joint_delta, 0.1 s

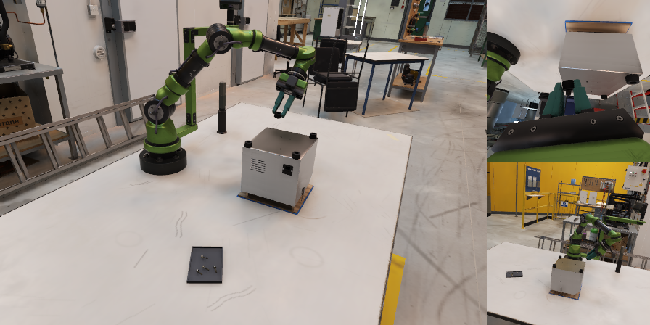R joints -21 36 25 72 -92 141 68, 376 163 236, -11 -64 -76, 96 12 -25, 22. Camera 752 -830 563, -40 80 -45, 88 47 5

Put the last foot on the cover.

R515447520590500450663495
